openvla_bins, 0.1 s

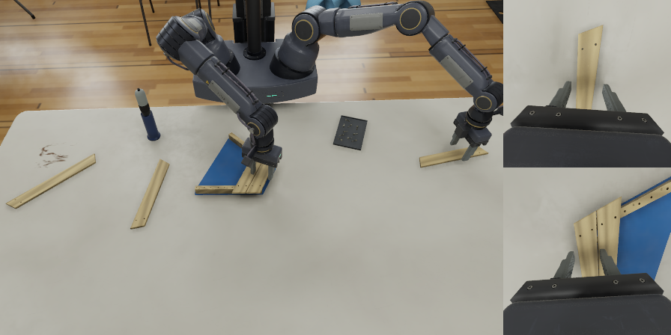R 32 16 1226, 2 63 77, -92 -30 27, 48. L 679 -59 1278, 3 63 78, 21 76 -62, 60. Base. Camera 1011, -4 -63 -77

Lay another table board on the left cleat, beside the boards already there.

128 128 129 128 128 128 28 128 128 128 128 128 128 139 128 128 128
